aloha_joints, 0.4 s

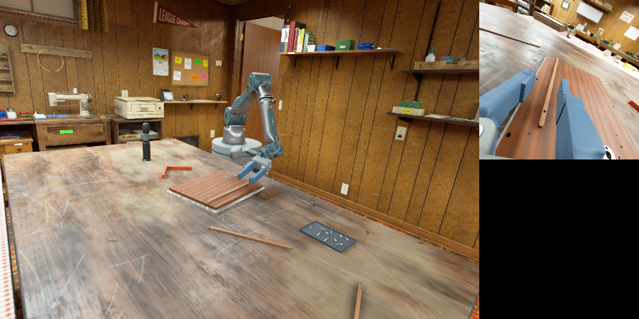R joints -69 51 97 -109 59 -38, 471 578 829, 94 18 -30, 22 -97 11, 42. Torso joints 54. Base. Camera 1192 1357 1213, -64 -71 -28, -75 65 7
[-1.201, 0.894, 1.696, -1.897, 1.028, -0.660, 0.46, 0.054, 0.000, 0.000, 0.000]

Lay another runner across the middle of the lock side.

[-1.201, 0.889, 1.701, -1.894, 1.030, -0.661, 0.46, 0.054, 0.000, 0.000, 0.000]
